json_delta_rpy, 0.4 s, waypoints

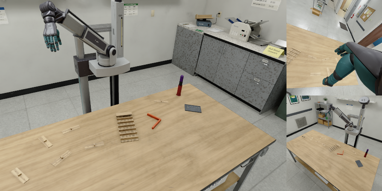R 395 -448 1382, 7 16 -98, 93 -38 0, 93, tips 15 -10 122, 21 103 119, 4 105 123, -13 105 119, -28 101 98. Base. Camera 1641 -646 1815, -69 47 -55, 53 85 6

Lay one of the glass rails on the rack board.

{"arm": {"position": {"x": -0.2, "y": -1.2, "z": -0.3}, "rotation": {"roll": 0.1, "pitch": 0.0, "yaw": 0.0}}, "base": {"forward": 15.3, "left": -124.3, "turn_left": 0.0}}
